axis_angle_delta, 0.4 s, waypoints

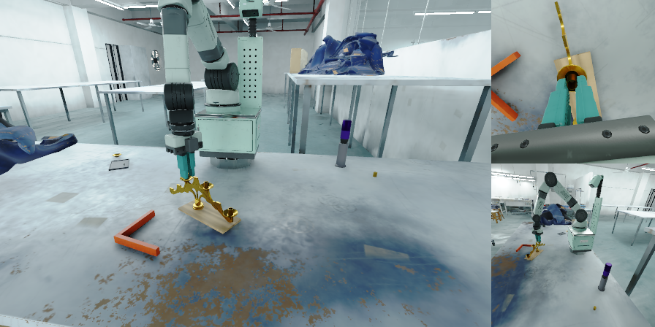R 411 -44 116, 0 0 -100, -84 54 0, 14. Camera 1032 231 401, -92 -14 -36, -15 99 0

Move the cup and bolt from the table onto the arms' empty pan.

position: 0.0 0.0 -0.2; gripper: 1.1
